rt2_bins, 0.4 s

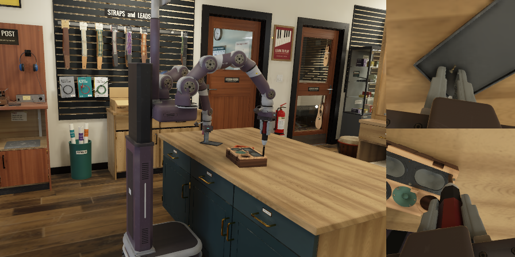R 516 -296 203, -1 0 -100, 34 -94 0, 31. L 466 326 16, 0 0 -100, -25 -97 0, 16. Base. Camera -626 -1690 554, 43 88 -19, 90 -43 3

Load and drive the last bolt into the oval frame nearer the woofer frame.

0 128 128 128 128 128 128 255 128 128 134 128 128 128 211 128 128 128
